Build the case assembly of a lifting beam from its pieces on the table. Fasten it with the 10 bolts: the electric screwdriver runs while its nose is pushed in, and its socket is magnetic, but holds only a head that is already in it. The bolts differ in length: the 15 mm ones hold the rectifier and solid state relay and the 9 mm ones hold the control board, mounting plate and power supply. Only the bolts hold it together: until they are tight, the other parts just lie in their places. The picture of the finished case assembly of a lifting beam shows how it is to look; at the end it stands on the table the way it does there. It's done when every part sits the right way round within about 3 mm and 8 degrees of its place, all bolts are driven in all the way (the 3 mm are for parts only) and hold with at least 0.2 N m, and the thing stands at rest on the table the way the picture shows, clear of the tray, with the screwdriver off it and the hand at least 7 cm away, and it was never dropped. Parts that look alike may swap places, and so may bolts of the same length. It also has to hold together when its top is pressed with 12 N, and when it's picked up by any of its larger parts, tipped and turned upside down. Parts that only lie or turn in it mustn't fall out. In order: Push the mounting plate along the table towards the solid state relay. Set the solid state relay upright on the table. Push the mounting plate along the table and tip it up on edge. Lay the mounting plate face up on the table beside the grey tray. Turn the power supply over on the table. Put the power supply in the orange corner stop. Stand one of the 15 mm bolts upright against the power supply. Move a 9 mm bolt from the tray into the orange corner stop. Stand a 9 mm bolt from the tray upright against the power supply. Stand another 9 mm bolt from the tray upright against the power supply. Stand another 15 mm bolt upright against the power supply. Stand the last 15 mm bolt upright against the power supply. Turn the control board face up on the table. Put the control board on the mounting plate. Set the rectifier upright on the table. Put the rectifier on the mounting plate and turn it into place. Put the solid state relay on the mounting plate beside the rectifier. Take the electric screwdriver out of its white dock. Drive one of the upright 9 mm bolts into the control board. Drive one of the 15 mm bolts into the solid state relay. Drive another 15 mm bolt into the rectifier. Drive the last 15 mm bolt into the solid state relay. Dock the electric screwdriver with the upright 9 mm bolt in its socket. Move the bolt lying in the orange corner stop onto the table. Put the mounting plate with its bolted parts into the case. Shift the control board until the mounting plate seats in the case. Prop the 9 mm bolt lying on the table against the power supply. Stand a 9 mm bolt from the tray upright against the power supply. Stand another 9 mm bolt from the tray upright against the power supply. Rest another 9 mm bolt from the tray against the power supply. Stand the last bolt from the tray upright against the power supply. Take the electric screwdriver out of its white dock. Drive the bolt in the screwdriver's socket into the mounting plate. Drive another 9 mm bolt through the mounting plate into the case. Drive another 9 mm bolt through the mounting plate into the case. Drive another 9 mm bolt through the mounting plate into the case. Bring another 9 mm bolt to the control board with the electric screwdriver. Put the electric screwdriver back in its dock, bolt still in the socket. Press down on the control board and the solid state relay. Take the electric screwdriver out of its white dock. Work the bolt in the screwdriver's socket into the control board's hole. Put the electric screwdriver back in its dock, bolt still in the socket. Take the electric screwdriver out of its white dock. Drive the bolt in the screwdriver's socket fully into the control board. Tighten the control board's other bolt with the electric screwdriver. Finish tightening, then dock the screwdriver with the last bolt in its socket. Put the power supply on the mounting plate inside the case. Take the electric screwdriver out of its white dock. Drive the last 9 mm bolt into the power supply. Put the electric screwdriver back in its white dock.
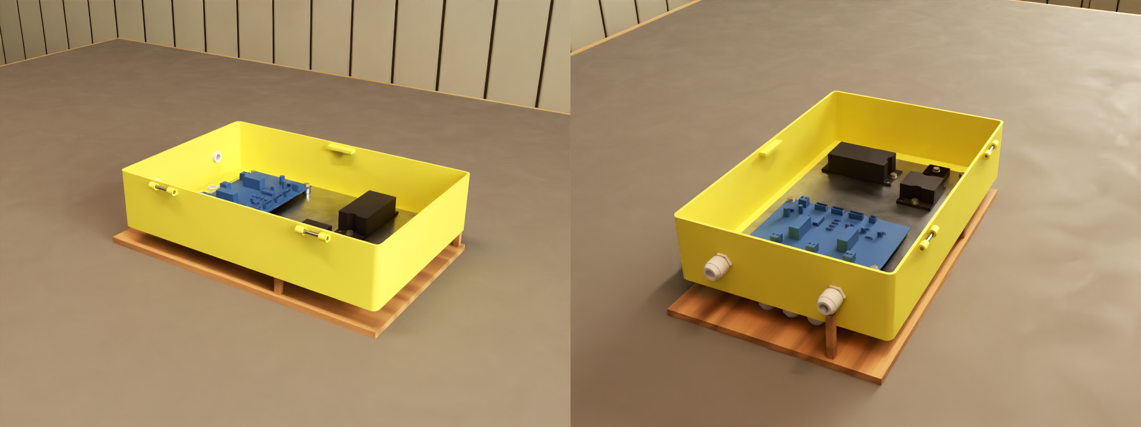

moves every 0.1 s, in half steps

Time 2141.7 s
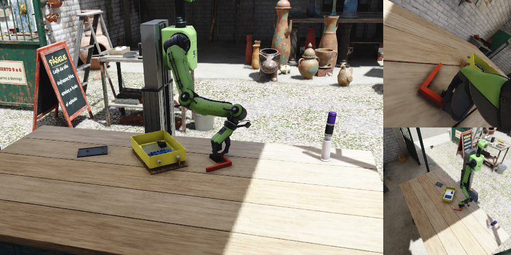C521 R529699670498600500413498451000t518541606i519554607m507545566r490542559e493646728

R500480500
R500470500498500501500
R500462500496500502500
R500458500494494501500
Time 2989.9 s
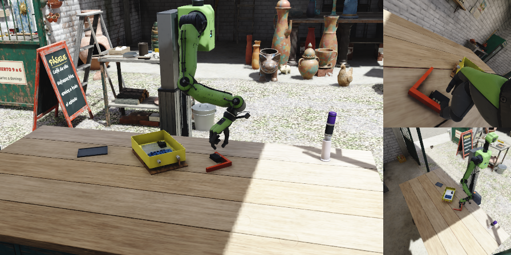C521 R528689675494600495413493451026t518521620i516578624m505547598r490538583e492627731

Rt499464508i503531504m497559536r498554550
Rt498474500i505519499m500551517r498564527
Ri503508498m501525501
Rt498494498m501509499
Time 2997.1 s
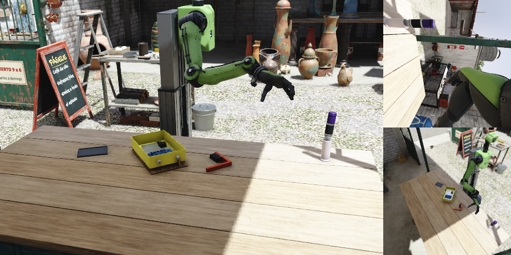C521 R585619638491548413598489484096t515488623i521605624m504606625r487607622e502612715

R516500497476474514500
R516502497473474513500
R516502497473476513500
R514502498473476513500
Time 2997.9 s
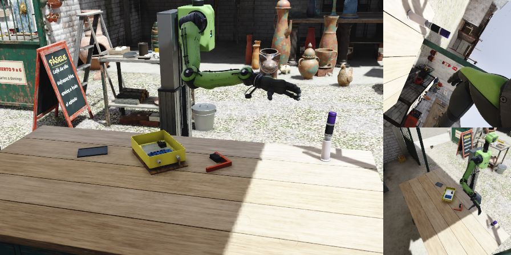C521 R592619637515514402599505516096t515488623i521605624m504606625r487607622e499614716

R505502502486490504500
hold
hold
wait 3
B500500501
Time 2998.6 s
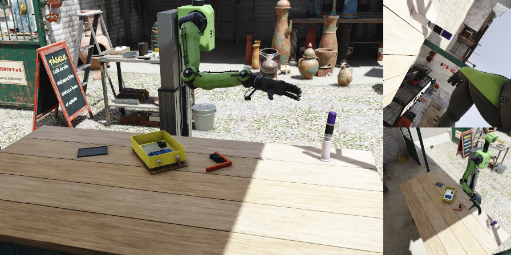C521 R593619637518510402598507519096t515488623i521605624m504606625r487607622e498614716

R509500505 B500500510
R533500518497496499500 B500500526
R568502541497492499500 B500500545
R590504559497492499500 B500500559
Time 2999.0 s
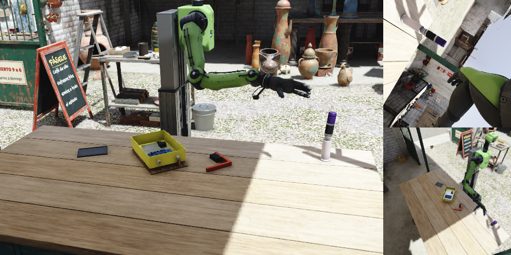C521 R610619647527509404596506527096t515488623i521605624m504606625r487607622e510617720

R588502565497492499500 B500500567
R562500551497494499500 B500500566
R525500526 B500500559
R488500494 B500500547
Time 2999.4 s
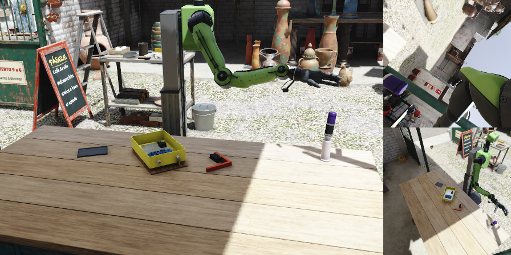C521 R654619684548508413587507548096t515488623i521605624m504606625r487607622e540621733

R460500462502504499500 B500500530
R438500434503508501500
R429500421502510504500
R438496430501508502500
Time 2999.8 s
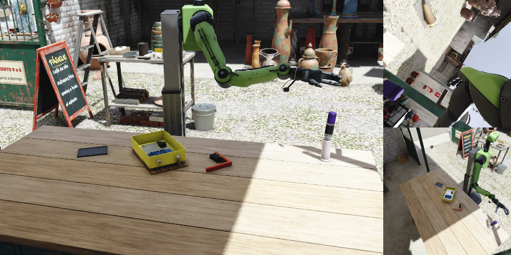C521 R651619681549509413587507549096t515488623i521605624m504606625r487607622e536617727

R462496456501504502500
R485498483
R496500495
hold
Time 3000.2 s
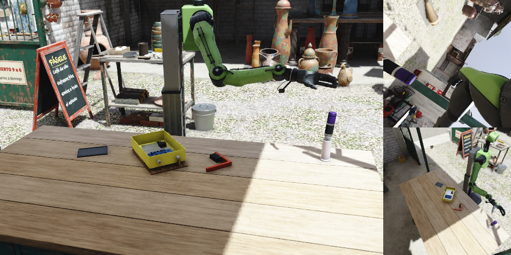C521 R645619674547510412588508547096t515488623i521605624m504606625r487607622e531614722

hold
hold
hold
hold
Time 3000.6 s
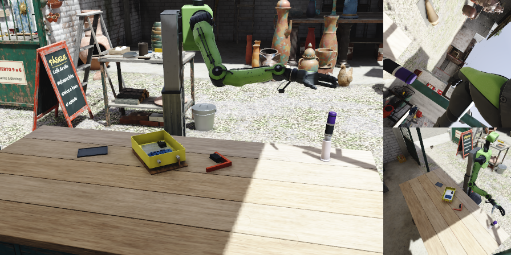C521 R645619674547510412588507547096t515488623i521605624m504606625r487607622e531614722

hold
R500506500
R500518500e500518500
R500532500e499534498
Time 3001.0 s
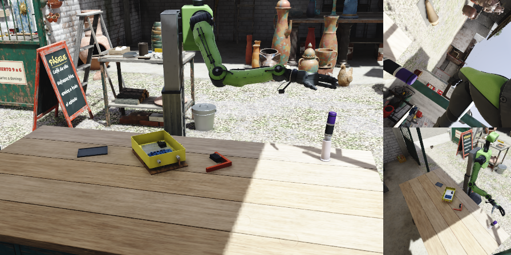C521 R645620674547510412588508547096t515488623i521605624m504606625r487607622e531615722

R500544500e499548498
R500550500e499554498
R498560501e499562498
R499566503e499572498
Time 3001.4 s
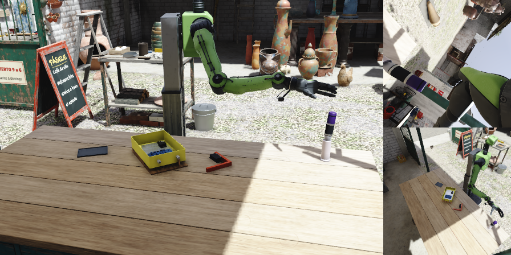C521 R645631674547510412588508548096t515488623i521605624m504606625r487607622e531625722

R501572502e499580498
R500574500e500588496
R500572500e498594492
R498566501e497598488
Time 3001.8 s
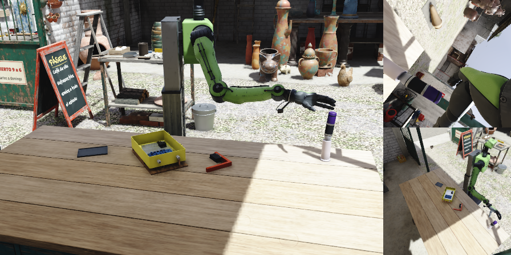C521 R645646674548511413587508549096t515488623i521605624m504606625r487607622e531637724

R498560501e498598486
R498552501e497596484
R498544501e496590482
R499530503e496578482
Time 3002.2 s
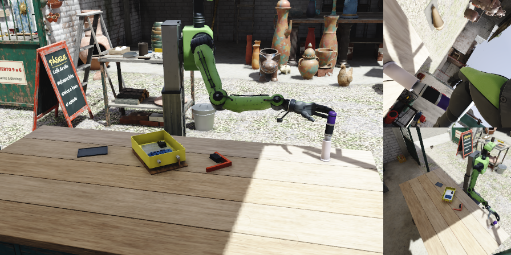C521 R645656674548511413587508549096t515488623i521605624m504606625r487607622e531647724

R498516501e497562484
R500504500e498544486
R500500500e499528489
hold
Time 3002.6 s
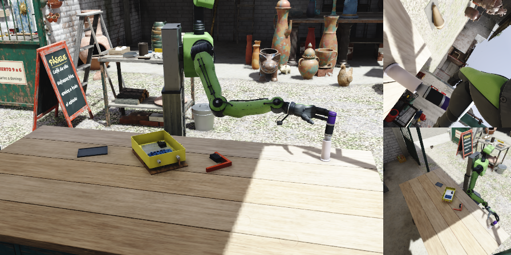C521 R645660674547510412588508547096t515488623i521605624m504606625r487607622e531654722

hold
hold
hold
hold
R501500502
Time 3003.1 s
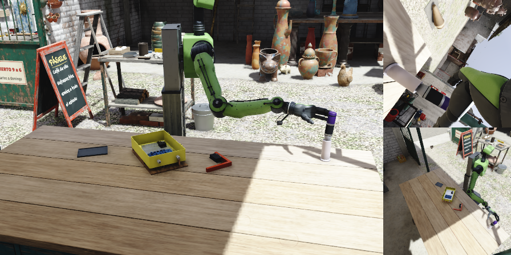C521 R645659674547510412588508547096t515488623i521605624m504606625r487607622e531655722

hold
hold
R503500501
hold
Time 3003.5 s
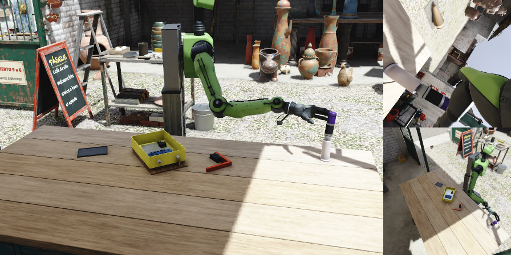C521 R645659674547510412588508547096t515488623i521605624m504606625r487607622e531655722

hold
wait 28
R501500497
R509500487499506503500
R518502474499512507500
